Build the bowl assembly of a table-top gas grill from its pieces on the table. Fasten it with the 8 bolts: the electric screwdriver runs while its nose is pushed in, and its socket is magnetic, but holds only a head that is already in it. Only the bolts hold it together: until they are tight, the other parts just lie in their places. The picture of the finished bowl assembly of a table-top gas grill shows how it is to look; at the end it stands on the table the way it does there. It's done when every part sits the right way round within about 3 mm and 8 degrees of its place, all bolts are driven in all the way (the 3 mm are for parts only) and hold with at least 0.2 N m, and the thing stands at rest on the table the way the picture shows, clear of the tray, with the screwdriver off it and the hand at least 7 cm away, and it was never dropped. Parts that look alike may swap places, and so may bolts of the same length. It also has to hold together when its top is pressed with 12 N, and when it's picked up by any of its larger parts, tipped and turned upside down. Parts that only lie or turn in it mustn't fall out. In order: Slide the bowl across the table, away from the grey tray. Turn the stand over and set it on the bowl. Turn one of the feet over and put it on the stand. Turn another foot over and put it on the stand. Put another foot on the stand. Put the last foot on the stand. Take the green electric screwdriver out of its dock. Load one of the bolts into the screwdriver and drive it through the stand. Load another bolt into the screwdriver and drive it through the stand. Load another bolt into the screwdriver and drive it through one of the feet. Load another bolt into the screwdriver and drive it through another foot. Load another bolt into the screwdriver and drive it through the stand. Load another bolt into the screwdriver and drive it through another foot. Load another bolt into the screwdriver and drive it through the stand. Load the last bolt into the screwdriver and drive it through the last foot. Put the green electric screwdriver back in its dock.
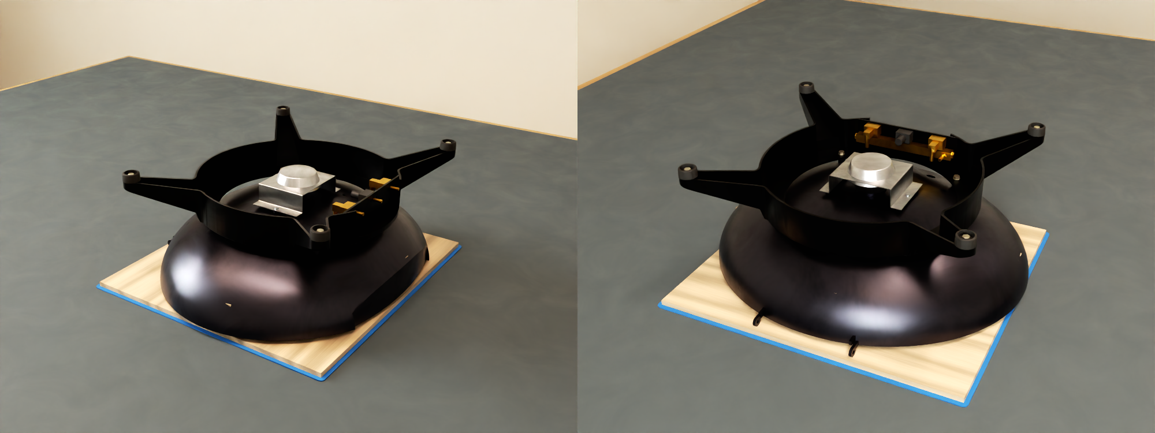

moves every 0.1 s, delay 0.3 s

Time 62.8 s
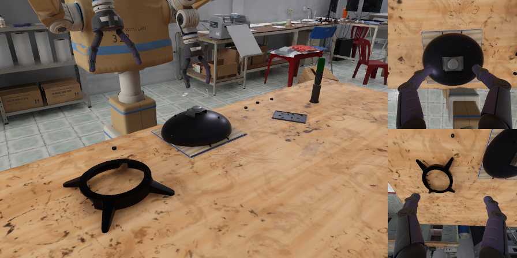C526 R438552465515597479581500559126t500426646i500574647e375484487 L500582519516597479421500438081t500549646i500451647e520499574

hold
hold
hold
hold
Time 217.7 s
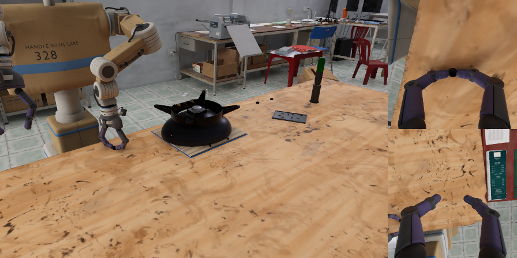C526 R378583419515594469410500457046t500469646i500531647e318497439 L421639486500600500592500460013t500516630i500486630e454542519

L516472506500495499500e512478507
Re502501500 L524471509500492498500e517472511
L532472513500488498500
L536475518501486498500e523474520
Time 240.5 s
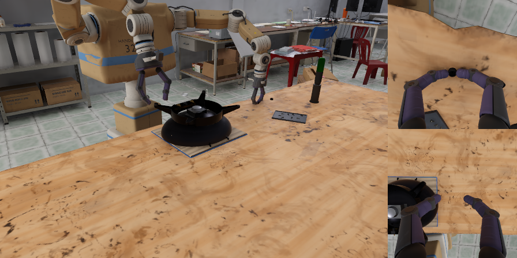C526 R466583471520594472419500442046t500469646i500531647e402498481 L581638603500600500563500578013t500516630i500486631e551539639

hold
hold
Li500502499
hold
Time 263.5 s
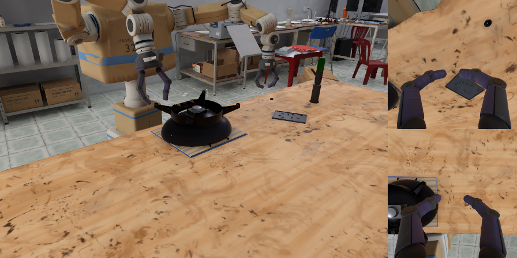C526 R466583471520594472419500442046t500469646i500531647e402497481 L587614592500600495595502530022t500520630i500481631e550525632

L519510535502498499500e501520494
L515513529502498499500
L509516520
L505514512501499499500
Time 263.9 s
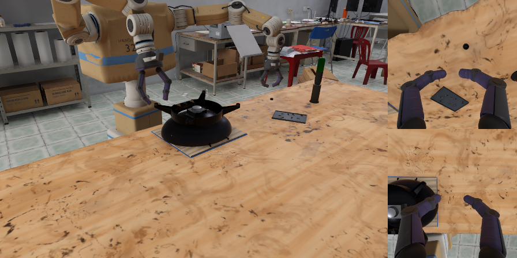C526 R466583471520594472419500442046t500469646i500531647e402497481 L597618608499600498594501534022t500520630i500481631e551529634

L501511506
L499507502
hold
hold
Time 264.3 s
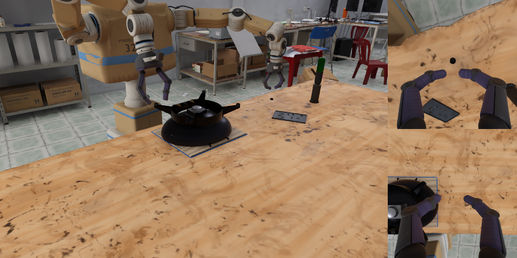C526 R466583471520594472419500442046t500469646i500531647e402497481 L603624617500600499593501536022t500520630i500481631e551537632

L497498500
hold
hold
hold
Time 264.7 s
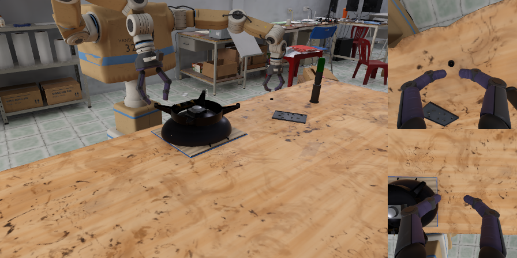C526 R466583471520594472419500442046t500469646i500531647e402497481 L603627618500600500593500536022t500520630i500481631e551539631

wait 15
L497499500
L496503500
L496508500
L495515499
L496518498
L496517498500499500500
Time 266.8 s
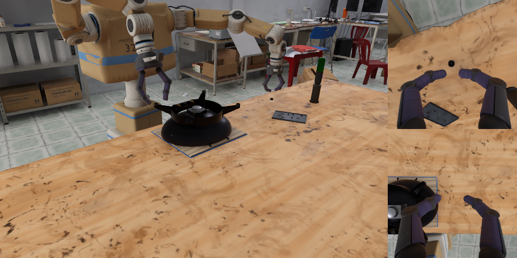C526 R466583471520594472419500442046t500469646i500531647e402497481 L603627617500600500593500536022t500520630i500481631e551539632

L497512498
L497507499
L498503500
hold
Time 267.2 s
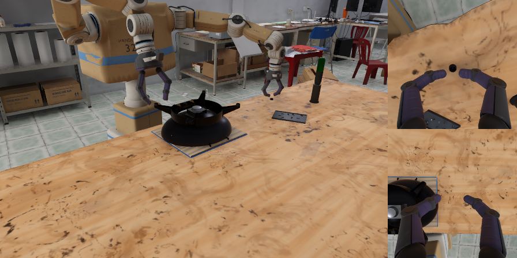C526 R466583471520594472419500442046t500469646i500531647e402497481 L602634617500600500593500536022t500520630i500481631e550544629

hold
hold
hold
hold
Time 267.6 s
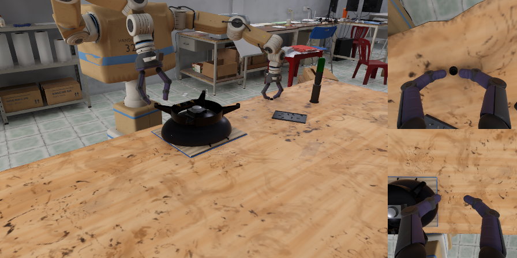C526 R466583471520594472419500442046t500469646i500531647e402497481 L602637616500600500593500537022t500520630i500481631e550547628

hold
L497499501
L497500501
L497501500
L497500500
L498500500
L498500500
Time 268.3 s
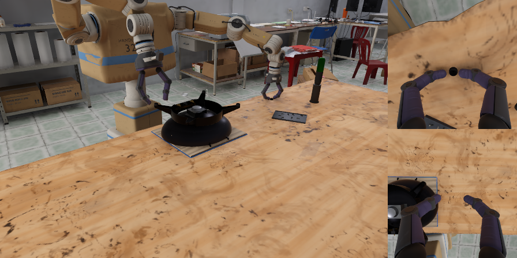C526 R466583471520594472419500442046t500469646i500531647e402497481 L602638617500600500593500537022t500520630i500481631e550547628

L497501500
L497497501
L497497501
Li500499500
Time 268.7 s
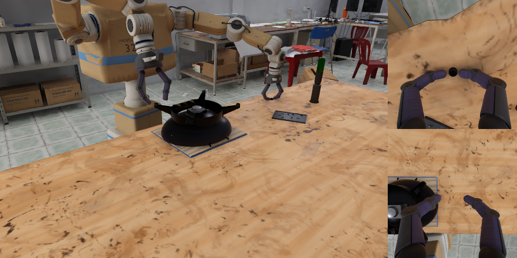C526 R466583471520594472419500442046t500469646i500531647e402497481 L602639616500600500593500537021t500520630i500482630e549548627

hold
hold
hold
hold
L497498500
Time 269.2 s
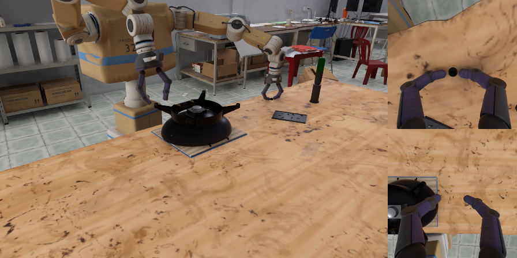C526 R466583471520594472419500442046t500469646i500531647e402497481 L602638616500600500593500537022t500520630i500481630e549548627

L497499500
Lt500495500i500505500
hold
Lt500496500
Lt500497500i500505500
Lt500502500i500501500
Lt500501499i500501499
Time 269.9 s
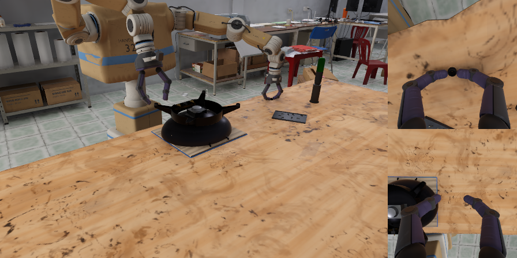C526 R466583471520594472419500442046t500469646i500531647e402497481 L602639616500600500593500537015t500516630i500484630e549548627

Lt500500499i500502499
hold
hold
Lt500499500
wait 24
L497497500
L497495501
L497492501
L497487501
L497481500
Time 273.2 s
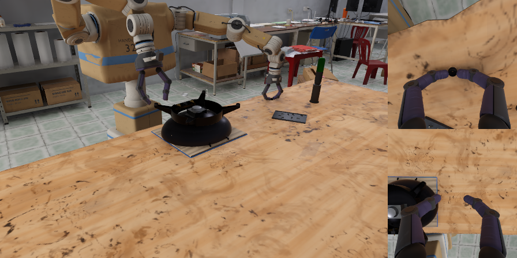C526 R466583471520594472419500442046t500469646i500531647e402497481 L602639616500600500593500537013t500516629i500486630e549548627

L496475501
L496470501
L496474501
L497480500
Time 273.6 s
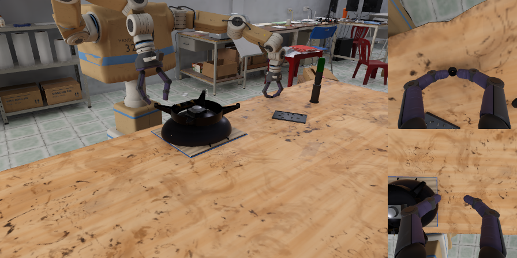C526 R466583471520594472419500442046t500469646i500531647e402497481 L602635616500600500593500537013t500516629i500486630e550545629

L497488500
hold
L497498501
hold
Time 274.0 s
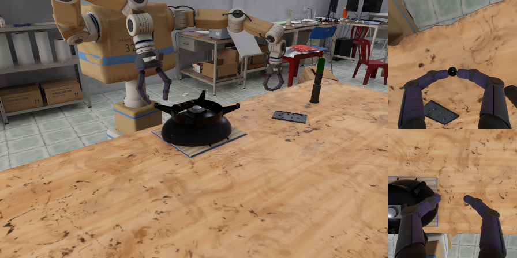C526 R466583471520594472419500442046t500469646i500531647e402497481 L602625617500600499593500537013t500516629i500486630e551537632

hold
hold
B500499496
B500497485
B500494470
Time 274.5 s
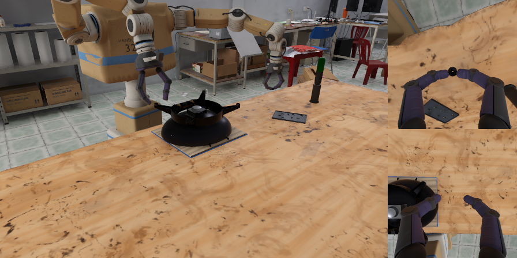C526 R466583471520594472419500442046t500469646i500531647e402497481 L602624617500600500593500537013t500516629i500486630e551537632

B501492455
B501489443
B501487432
B500486426
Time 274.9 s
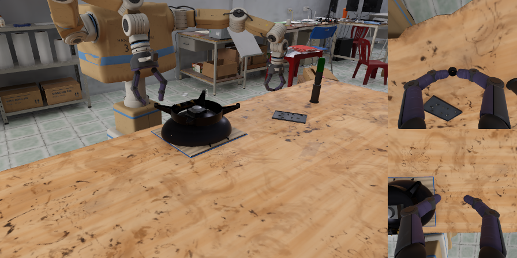C526 R462583470519594471417500444046t500469646i500531647e397497481 L602624611500600500594500534013t500516629i500486630e552537626

B500485423
B500485422
B501486428
B501487435
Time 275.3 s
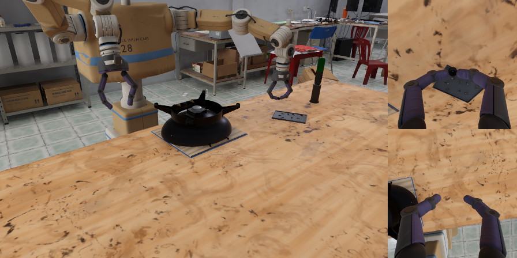C526 R434583461513594468408500461046t500469646i500531647e374497484 L599624573500600500599500516013t500516629i500486630e552537599

B500489445
B500492457
B500495473
hold
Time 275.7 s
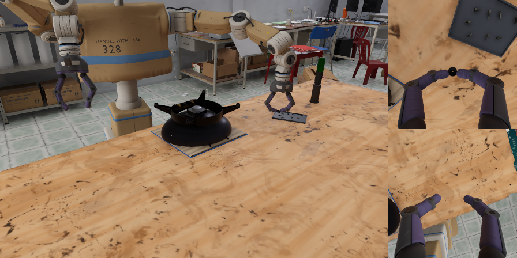C526 R402583458507594466402500480046t500469646i500531647e348497493 L586624533500600500600500495013t500516629i500486630e546537569

hold
hold
hold
hold
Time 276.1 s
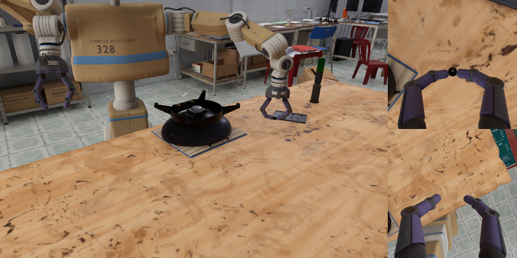C526 R388583459504594466401500489046t500469646i500531647e338497498 L579624518500600500599500486013t500516629i500486630e542537557

hold
hold
hold
hold
hold
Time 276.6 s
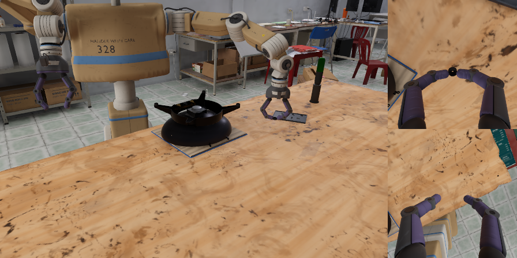C526 R389583459504594466401500489046t500469646i500531647e338497498 L579624518500600500599500487013t500516629i500486630e542537557

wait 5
L495497499500501500500
L491496495499503500500
L484495487499506501500
L478493480499509501500
L470490473498512501500
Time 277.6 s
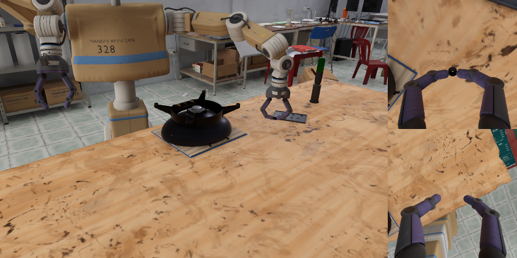C526 R389583459504594466401500489046t500469646i500531647e339497498 L579624518500600500599500487013t500516629i500486630e542537557

L465487469498515502500
L462486470498516502500
L461486471498516502500
L459486473498516501500
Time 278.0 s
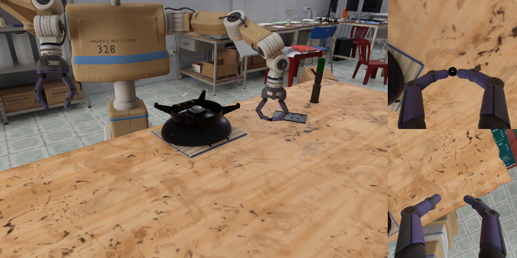C526 R389583459504594466401500489046t500469646i500531647e339497498 L571622510498600498597501475013t500516629i500486630e539535553

L458485475498517501500
L456483476498518501500
L456483478499517501500
L455483480499518500500
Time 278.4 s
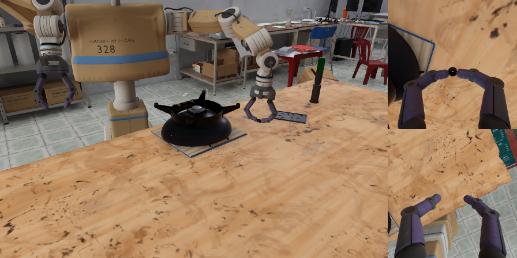C526 R389583459504594466401500489046t500469646i500531647e339497498 L556617497495600497588502453013t500516629i500486630e533531547

L455484483499518500500
L456485485499518500500
L456486488499518500500
L456485490499518499500
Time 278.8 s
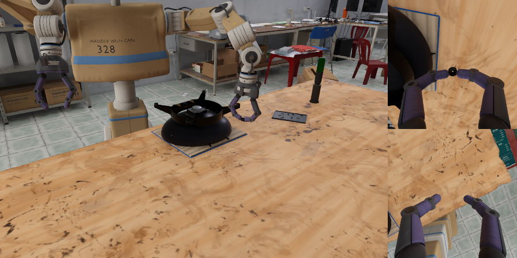C526 R389583459504594466401500489046t500469646i500531647e339497498 L538611487494600496574502433013t500516629i500486630e526526542

L456485493500517499500
L458485495500517499500
L459485497501518498500
L461487500501518498500
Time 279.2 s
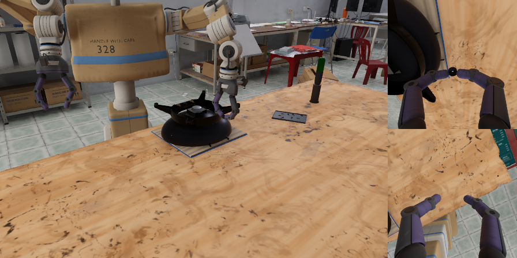C526 R389583459504594466401500489046t500469646i500531647e339497498 L520605481494600497554500416013t500516629i500486630e519521538

L462489502501517498500
L466494503500515498500
L473500503500512498500
L481507503501509498500
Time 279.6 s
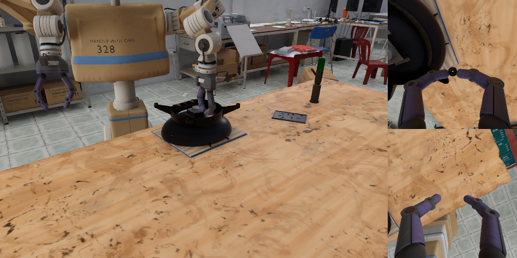C526 R389583459504594466401500489046t500469646i500531647e339497498 L503600479496600499531500405013t500516629i500486630e510517535

L488512502501506499500
L495512502
L499509501
L500505502
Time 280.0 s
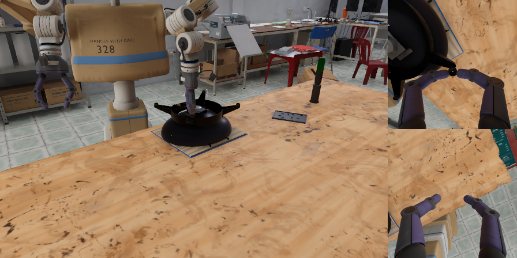C526 R389583459504594466401500489046t500469646i500531647e339497498 L492599480499600499515500401013t500516629i500486630e504515533

hold
hold
hold
hold
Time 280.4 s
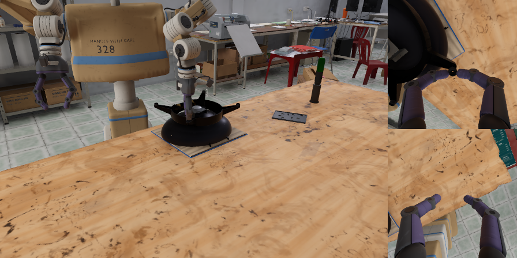C526 R389583459504594466401500489046t500469646i500531647e339497498 L490604480500600500511500401013t500516629i500486630e503518532

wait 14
L500502501
L500505501
L500506501
L500504501
L500503501
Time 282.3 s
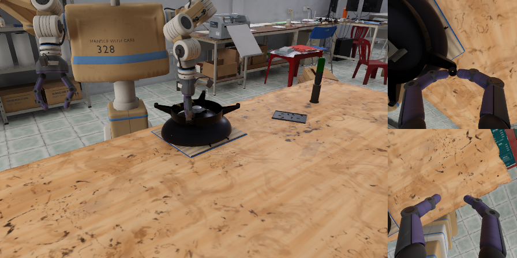C526 R389583459504594466401500489046t500469646i500531647e339497498 L490604480499600500511500401013t500516629i500486630e503518532

L501503502
L501503502
hold
L500500501
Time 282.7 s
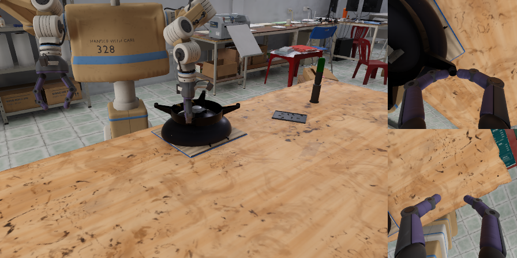C526 R389583459504594466401500489046t500469646i500531647e339497498 L490607479499600500511500401013t500516629i500486630e503520531

hold
L500499502i500501500
Lt500501500i500499500
Lt500504500i500497500
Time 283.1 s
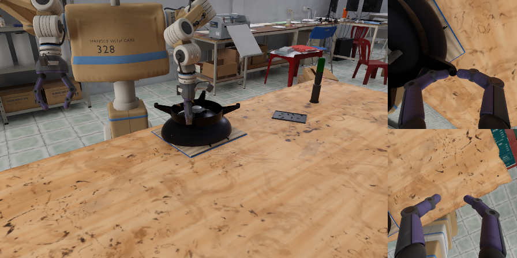C526 R389583459504594466401500489046t500469646i500531647e339497498 L490608479499600500511500401013t500516629i500486630e503521531

Li500496500
Lt500502500
Li500498500
hold
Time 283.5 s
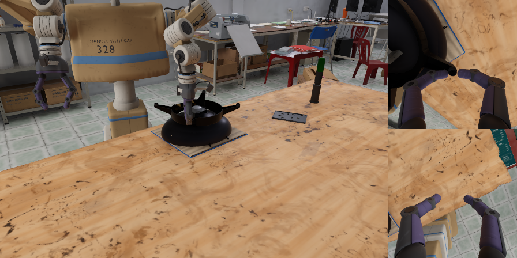C526 R389583459504594466401500489046t500469646i500531647e339497498 L490608479499600500511500401017t500518630i500484630e503521531

Li500499500
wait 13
L500498502
L500496502
L500491502
L499486502500500499500
L499479503500500497500
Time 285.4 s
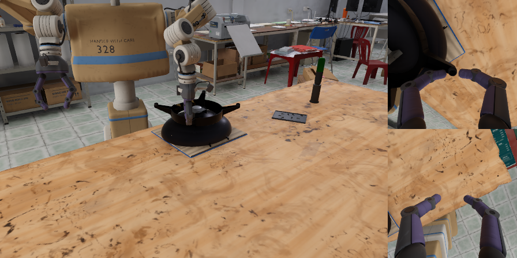C526 R389583459504594466401500489046t500469646i500531647e339497498 L490608479499600500511500401022t500519630i500481630e503521531

L499474503500500495500
L499471502501500493500
L500476502502500490500
L501488502502500489500
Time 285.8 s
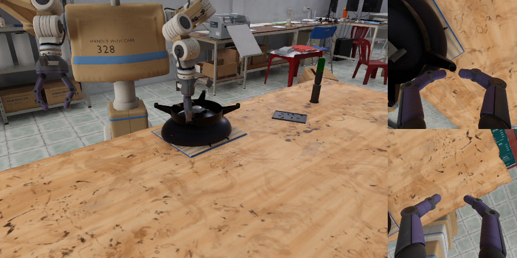C526 R389583459504594466401500489046t500469646i500531647e339497498 L490603479501600500511500401022t500519630i500481630e502517531

L502500502501500489500
L503506502500500492500
L502507503500500495500
L502505503
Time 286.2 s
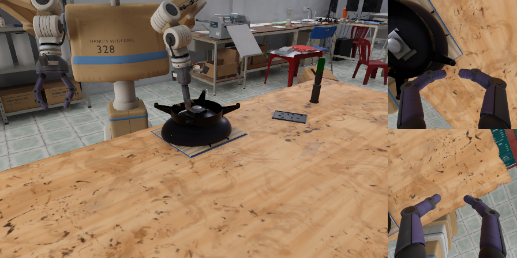C526 R388583459504594466401500489046t500469646i500531647e339497498 L490594479513599502511500401022t500519630i500481630e493513531

hold
hold
hold
hold
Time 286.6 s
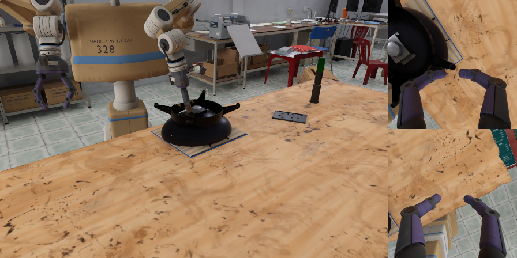C526 R389583459504594466401500489046t500469646i500531647e339497498 L491597479521598502511500401022t500519630i500481630e489515530

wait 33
L500496503
L500490503
L501481502e493490503
L501469502
L500459503
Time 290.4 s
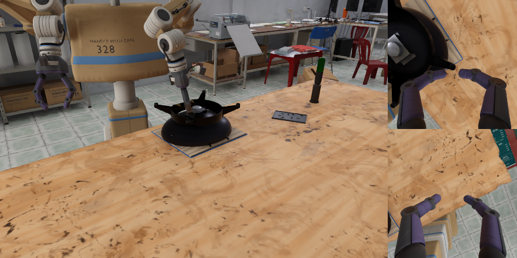C526 R389583459504594466401500489046t500469646i500531647e339497498 L491596479521598502511500401022t500519630i500481630e489515530

L499454504e482478509
L500457503
L500467503e483486507
L500481503
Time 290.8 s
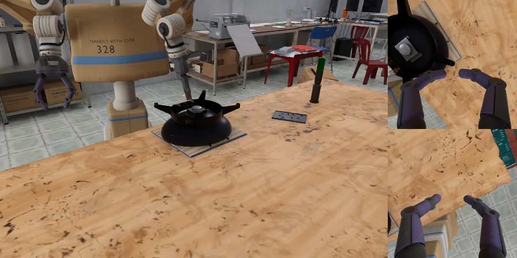C526 R389583459504594466401500489046t500469646i500531647e339497498 L491583479521598502511499401022t500519630i500481630e486508532

L501491503
hold
hold
hold
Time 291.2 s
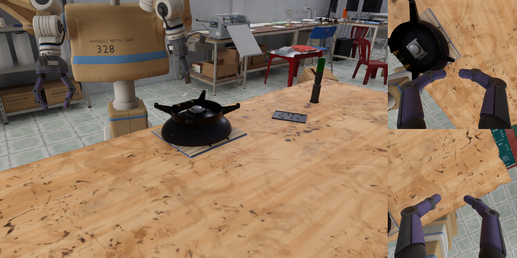C526 R388583459504594466401500489046t500469646i500531647e339497498 L491572480521598502511500401022t500519630i500481630e480500536

hold
B500501501
B498508503
B495520507
B491532512
B488544517
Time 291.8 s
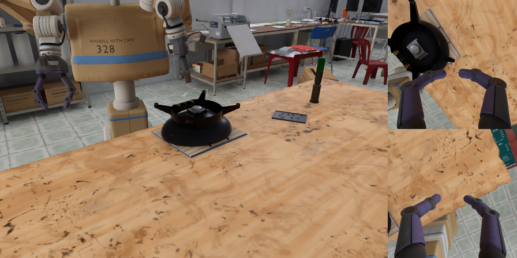C526 R389583459504594466401500489046t500469646i500531647e339497498 L491571480521598502511500401022t500519630i500481630e480500536

B485553521
B483559524
B482563526
B481566526
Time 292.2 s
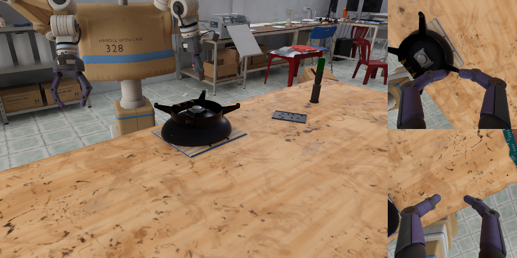C526 R403583464505594466401500486046t500469646i500531647e353497503 L505571489521598503514500401022t500519630i500481630e493500545

B482563525
B483559523
B486551521
B488543517
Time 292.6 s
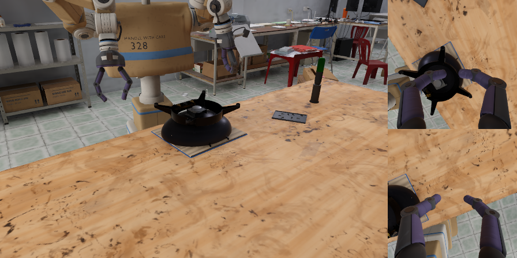C526 R434583478507594466402500479046t500469646i500531647e380497513 L533571510521598504521500402022t500519630i500481630e517500565

B491533513
B495520508
B498510504
B499511504
